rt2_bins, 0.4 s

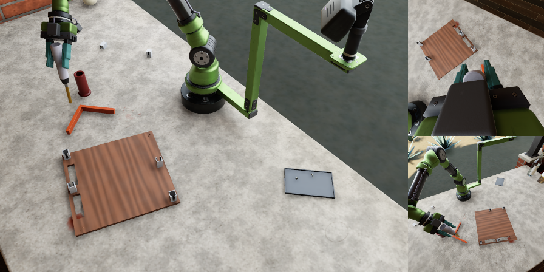R 429 -179 253, 49 52 -71, 71 -70 -2, 39. Camera 659 857 970, -41 -54 -74, -79 61 0

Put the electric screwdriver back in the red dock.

0 91 71 137 113 142 116 255
